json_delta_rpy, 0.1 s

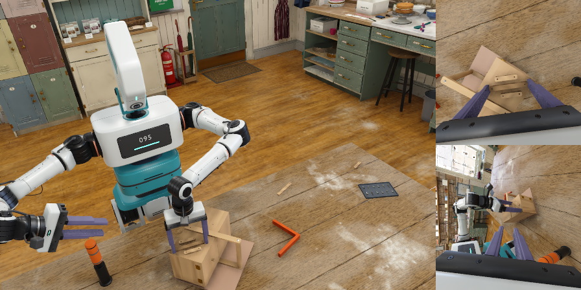R 448 -241 1119, -11 83 -54, 9 -53 -84, 28. L 476 12 921, 0 -1 -100, -16 -99 1, 106. Base. Camera 1274 -194 1854, -77 34 -55, 45 89 -8

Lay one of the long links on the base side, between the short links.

{"left": {"grip": 0.95}}
